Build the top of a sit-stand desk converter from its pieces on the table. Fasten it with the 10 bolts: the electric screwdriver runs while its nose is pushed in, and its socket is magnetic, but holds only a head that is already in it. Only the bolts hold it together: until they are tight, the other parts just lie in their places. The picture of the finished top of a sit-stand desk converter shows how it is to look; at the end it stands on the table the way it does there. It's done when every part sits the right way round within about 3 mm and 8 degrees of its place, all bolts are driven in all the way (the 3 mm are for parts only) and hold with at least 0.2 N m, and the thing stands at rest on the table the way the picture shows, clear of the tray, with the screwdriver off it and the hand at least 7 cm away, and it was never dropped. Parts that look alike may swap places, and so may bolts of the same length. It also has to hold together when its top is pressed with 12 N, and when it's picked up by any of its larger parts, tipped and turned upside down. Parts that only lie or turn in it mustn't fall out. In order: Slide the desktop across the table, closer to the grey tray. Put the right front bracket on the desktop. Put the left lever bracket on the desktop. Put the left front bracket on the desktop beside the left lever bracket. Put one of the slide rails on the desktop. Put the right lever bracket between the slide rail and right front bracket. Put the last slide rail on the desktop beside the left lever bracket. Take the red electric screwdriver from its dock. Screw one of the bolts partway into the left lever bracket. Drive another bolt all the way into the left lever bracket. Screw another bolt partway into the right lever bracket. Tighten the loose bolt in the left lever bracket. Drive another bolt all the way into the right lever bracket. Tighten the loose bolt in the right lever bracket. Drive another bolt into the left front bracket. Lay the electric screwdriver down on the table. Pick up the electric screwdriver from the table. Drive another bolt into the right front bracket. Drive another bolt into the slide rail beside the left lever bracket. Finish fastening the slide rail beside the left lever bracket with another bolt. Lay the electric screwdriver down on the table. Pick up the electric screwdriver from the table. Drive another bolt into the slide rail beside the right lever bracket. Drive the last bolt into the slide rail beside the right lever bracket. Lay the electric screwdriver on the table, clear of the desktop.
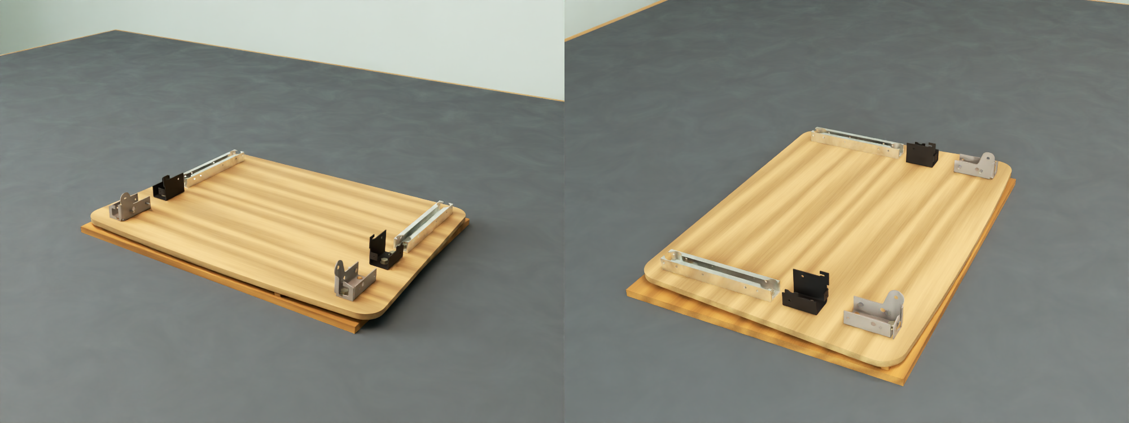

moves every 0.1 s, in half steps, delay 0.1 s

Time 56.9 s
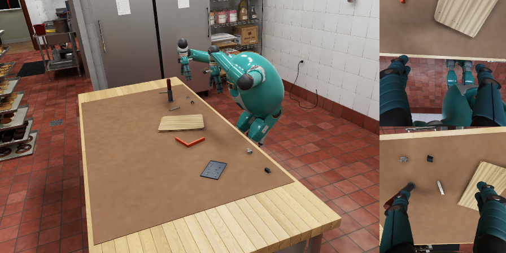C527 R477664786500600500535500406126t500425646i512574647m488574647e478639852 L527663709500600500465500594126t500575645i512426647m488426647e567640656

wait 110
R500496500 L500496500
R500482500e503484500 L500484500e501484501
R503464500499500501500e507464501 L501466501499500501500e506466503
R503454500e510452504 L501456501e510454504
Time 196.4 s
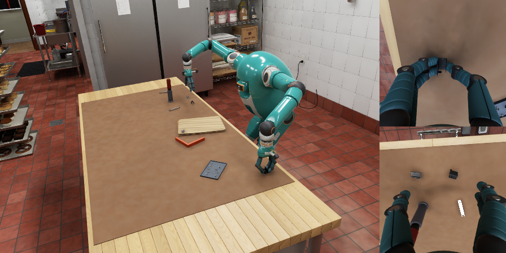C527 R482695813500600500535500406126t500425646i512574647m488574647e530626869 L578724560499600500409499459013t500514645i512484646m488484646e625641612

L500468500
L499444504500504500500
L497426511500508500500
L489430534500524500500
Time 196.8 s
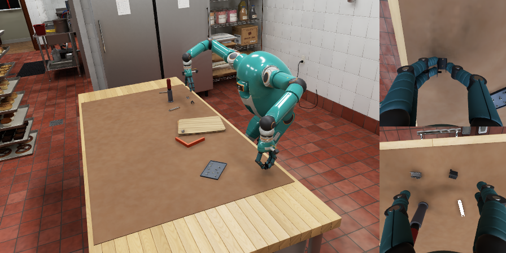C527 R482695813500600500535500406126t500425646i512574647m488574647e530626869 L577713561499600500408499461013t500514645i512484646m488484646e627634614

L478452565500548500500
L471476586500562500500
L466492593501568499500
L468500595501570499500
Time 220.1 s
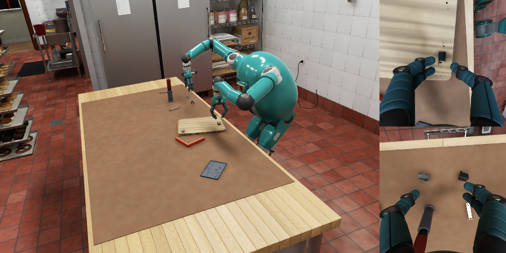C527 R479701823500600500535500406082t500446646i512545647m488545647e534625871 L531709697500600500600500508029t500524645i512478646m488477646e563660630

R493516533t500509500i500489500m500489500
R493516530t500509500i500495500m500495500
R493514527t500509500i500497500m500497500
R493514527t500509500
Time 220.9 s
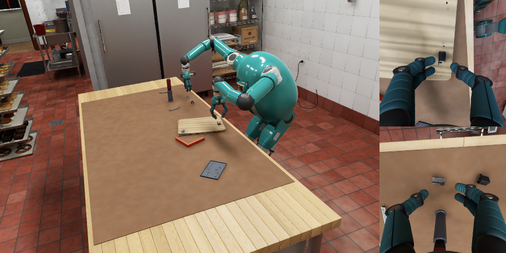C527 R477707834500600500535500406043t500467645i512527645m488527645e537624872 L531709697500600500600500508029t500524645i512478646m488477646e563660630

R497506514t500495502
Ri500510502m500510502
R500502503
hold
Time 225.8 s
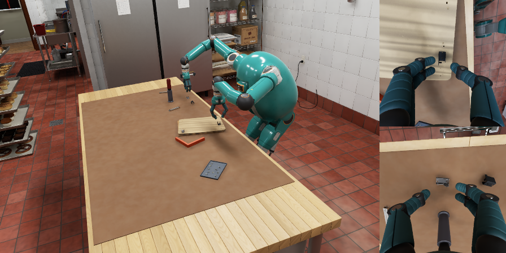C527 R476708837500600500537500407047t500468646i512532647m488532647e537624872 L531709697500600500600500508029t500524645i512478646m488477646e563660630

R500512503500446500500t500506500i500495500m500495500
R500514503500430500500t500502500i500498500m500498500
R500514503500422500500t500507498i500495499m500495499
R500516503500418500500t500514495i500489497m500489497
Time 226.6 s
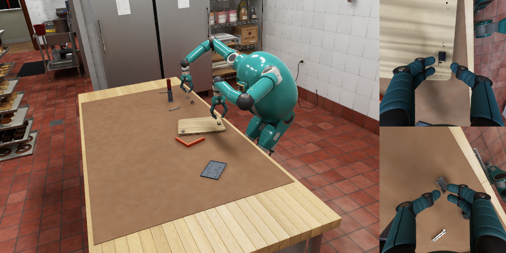C527 R476714837500600500599500488019t500482643i512519645m488519645e535625872 L531709697500600500600500508029t500524645i512478646m488477646e563660630

R501528501500448500500
R501538501500470500500
R500536500500486500500
R499526499
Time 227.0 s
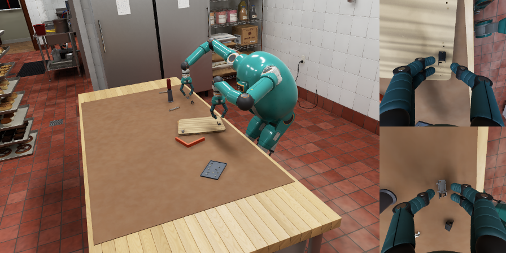C527 R476721838501600500597500522031t500475646i512523646m488523646e533628871 L531709697500600500600500508029t500524645i512478646m488477646e563660630

R500514500
hold
hold
hold
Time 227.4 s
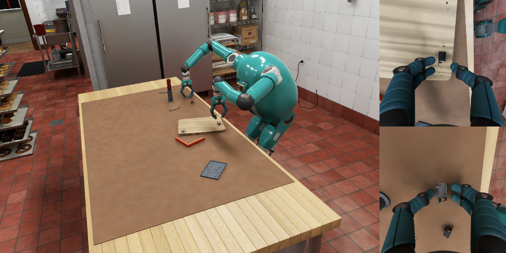C527 R476723838500600500597500523031t500475646i512523646m488523646e532629871 L531709697500600500600500508029t500524645i512478646m488477646e563660630

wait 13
R499502499500502500500
R499504499500504500500
R500504500
hold
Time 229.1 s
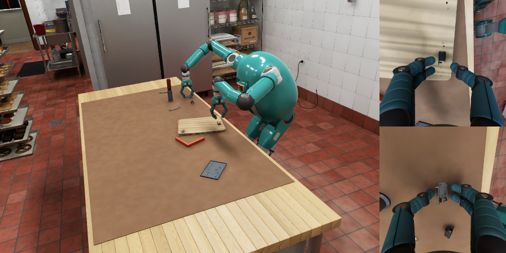C527 R476724837500600500598500521031t500475646i512523646m488523646e532629871 L531709697500600500600500508029t500524645i512478646m488477646e563660630

R500502500
R500504500
R500504500
R500500500
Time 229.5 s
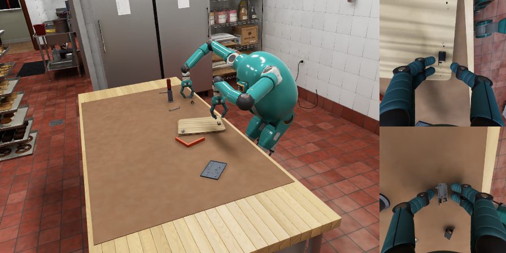C527 R476724837500600500598500521031t500475646i512523646m488523646e532629871 L531709697500600500600500508029t500524645i512478646m488477646e563660630

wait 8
Rt500502500i500499500m500499500
Rt500505500i500495500m500495500
Rt500505500
Rt500505500i500495500m500495500
Rt500505500i500495500m500495500
Rt500505500i500495500m500495500
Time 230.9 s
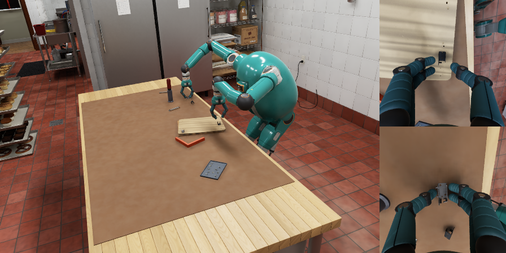C527 R476724837500600500598500521020t500481646i512518647m488518647e532629871 L531709697500600500600500508029t500524645i512478646m488477646e563660630

Rt500505500i500495500m500495500
Rt500503500i500495500m500495500
Rt500504498i500498499m500498499
Rt500508497i500496498m500496498
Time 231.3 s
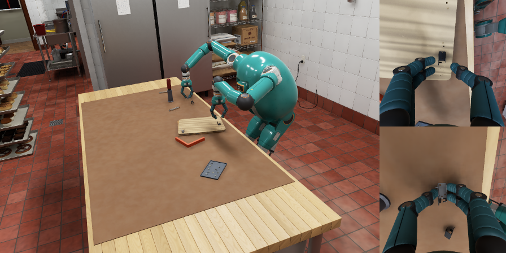C527 R476724837500600500598500521014t500483646i512515647m488515647e532629871 L531709697500600500600500508029t500524645i512478646m488477646e563660630

Rt500512495i500493497m500493497
Ri500492497m500492497
Ri500491497m500491497
hold
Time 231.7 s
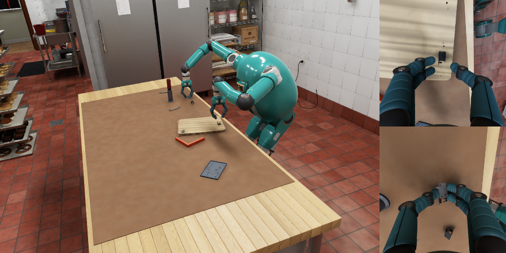C527 R476724837500600500598500521012t500485645i512514647m488515647e532629871 L531709697500600500600500508029t500524645i512478646m488477646e563660630

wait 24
R500494500 L500498500
R500478500 L500488500
R500460500 L501482499
R501448501
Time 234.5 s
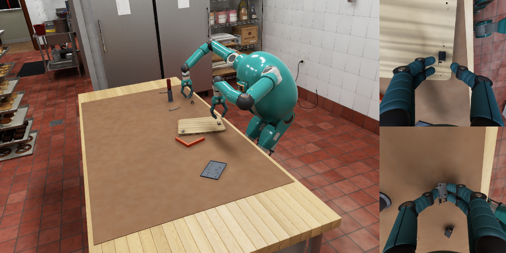C527 R476721837500600500598500521012t500485645i512514647m488514647e533627871 L531708697500600500600500508029t500524645i512478646m488477646e563659629

R500444500
R500454500
R500470500500500500500
R500486500
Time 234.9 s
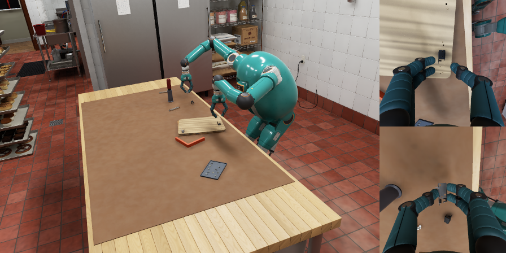C527 R476710838500600500598500521012t500485645i512514647m488514647e537624872 L531707697500600500600500508029t500524645i512478646m488477646e563658629

hold
hold
hold
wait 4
B500504500
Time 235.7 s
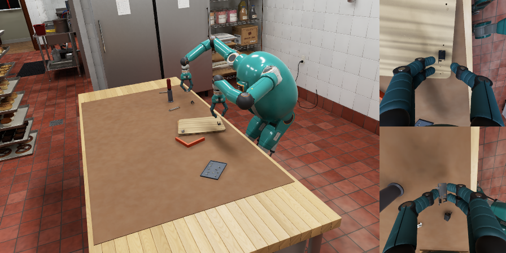C527 R476709838500600500598500521012t500485645i512514647m488514647e537624872 L531707697500600500600500508029t500524645i512478646m488477646e563658629

B500511500
B500519500
L501500496 B500525500
B500529500
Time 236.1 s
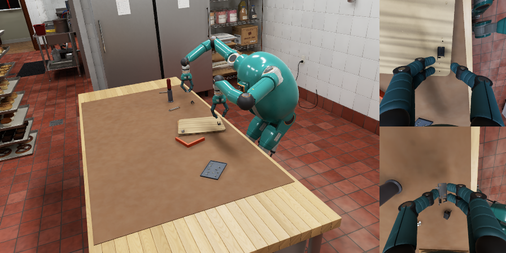C527 R478710832500600500598500521012t500485645i512514647m488514647e539624865 L533707692500600500600500508029t500524645i512478646m488477646e565658623

B500532500
B500532500
B500531500
B500529500
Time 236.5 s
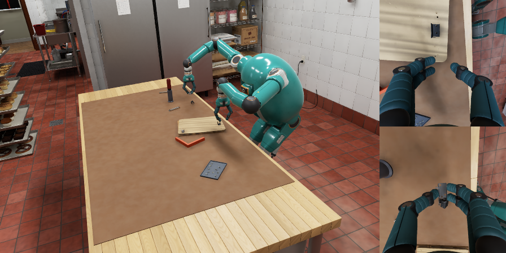C527 R483709819500600500598500521012t500485645i512514647m488514647e544624852 L538707678500600500600500508029t500524645i512478646m488477646e570658610

B500525500
B500518500
B500511500
hold
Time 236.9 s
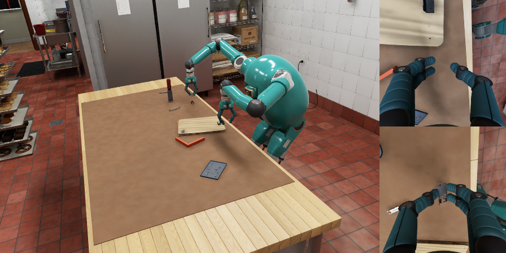C527 R487709810500600500598500521012t500485645i512514647m488514647e547624844 L542707669500600500600500508029t500524645i512478646m488477646e573658601

hold
hold
hold
hold
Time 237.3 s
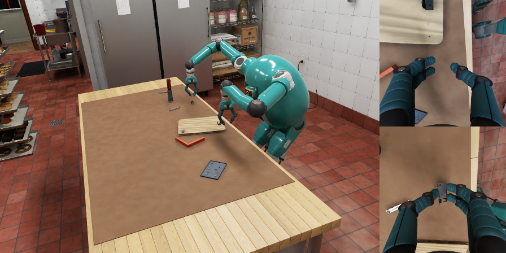C527 R486709810500600500598500521012t500485645i512514647m488514647e547624844 L542707669500600500600500508029t500524645i512478646m488477646e573658602

hold
hold
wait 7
Rm500491496
hold
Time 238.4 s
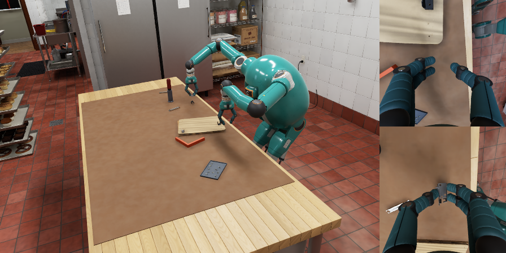C527 R487709810500600500598500521012t500485645i512514647m488514647e547624844 L542707669500600500600500508029t500524645i512478646m488477646e573658602

Ri500491496
Rm500491497
hold
Ri500491497
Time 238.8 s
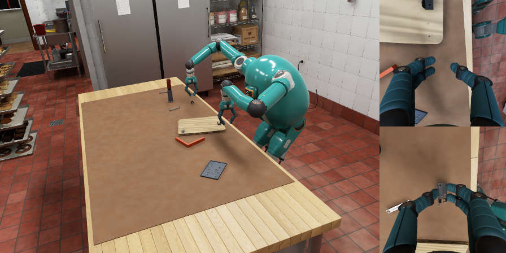C527 R487709810500600500598500521012t500485645i512514646m488514646e547624844 L542707669500600500600500508029t500524645i512478646m488477646e573658602

hold
hold
hold
hold
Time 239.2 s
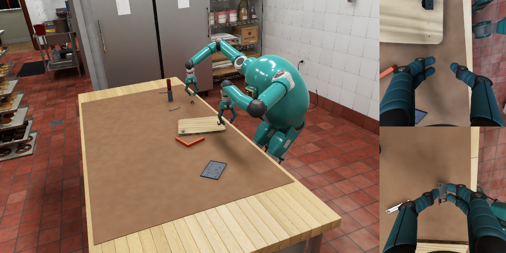C527 R487709810500600500598500521012t500485645i512514646m488514646e547624844 L542707669500600500600500508029t500524645i512478646m488477646e573658602

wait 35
Rt500510497
hold
hold
Rt500510496
hold
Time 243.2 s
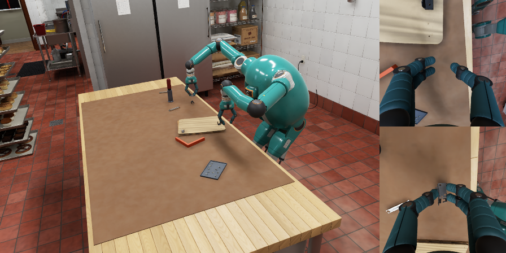C527 R487709810500600500598500521012t500485646i512514646m488514646e547624844 L542707669500600500600500508029t500524645i512478646m488477646e573658602

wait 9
Rt500511496
hold
R501498499 L500500497
R506490489 L506496480
R508482475 L513492459
R517486449500502500500 L519490435
R527494425 L522490415
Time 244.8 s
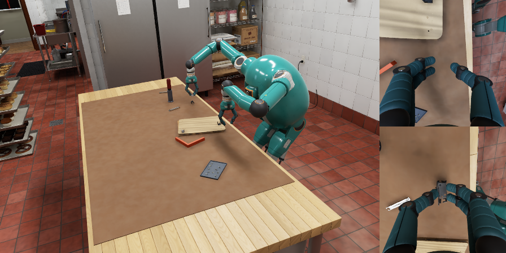C527 R488707806500600500598500521012t500485646i512514646m488514646e547624844 L544706663500600500600500508029t500524645i512478646m488477646e581656596

R534498412500502500500 L525486407
R536500406m500492497 L528484404
R536500406500504500500 L528484401
R535500405 L525484401
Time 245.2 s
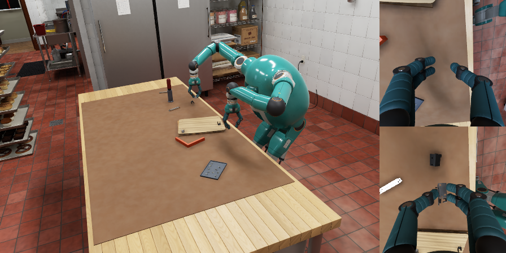C527 R495707786500600500598500519012t500485646i512514646m488514646e540628841 L549703642499600500600500508029t500524645i512478646m488477646e603648586

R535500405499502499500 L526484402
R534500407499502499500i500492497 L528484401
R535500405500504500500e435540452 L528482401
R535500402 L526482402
